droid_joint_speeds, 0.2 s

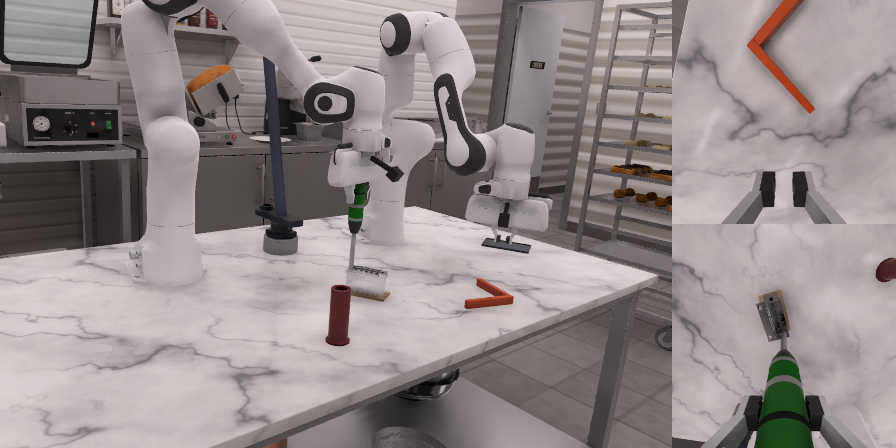R joints 74 -12 -28 146 -8 45 37, 364 -41 997, 0 0 -100, 26 -96 0, 35. L joints 56 11 -50 145 17 29 -68, 519 329 891, 0 0 -100, -86 -50 0, 14. Camera 1328 -910 1257, -74 62 -25, 63 77 6

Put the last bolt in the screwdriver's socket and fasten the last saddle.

[-0.02, -0.06, 0.02, -0.02, -0.02, 0.08, 0.02, 1.00, 0.00, 0.00, 0.00, 0.00, 0.00, 0.00, 0.00, 0.82]
